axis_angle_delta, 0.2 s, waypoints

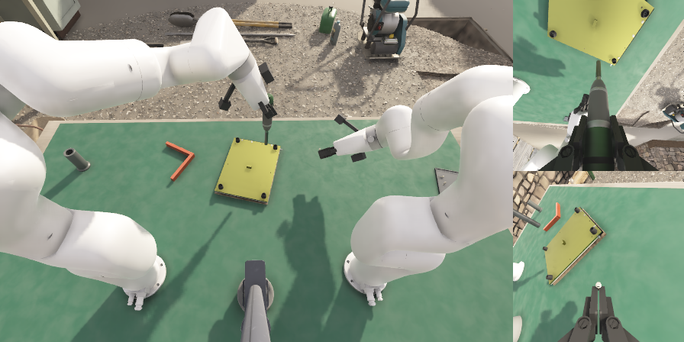R 434 -254 100, 16 73 -66, 58 -61 -54, 2. L 451 -42 300, 8 -45 -89, 98 18 0, 29. Camera -90 -1 795, 55 -1 -84, -2 -100 0

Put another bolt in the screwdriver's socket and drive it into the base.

right position: 0.8 10.5 0.1; rotation: 0.08 -0.74 0.67 41.2; gripper: 0.0
left position: 0.0 0.0 0.1; gripper: 0.0
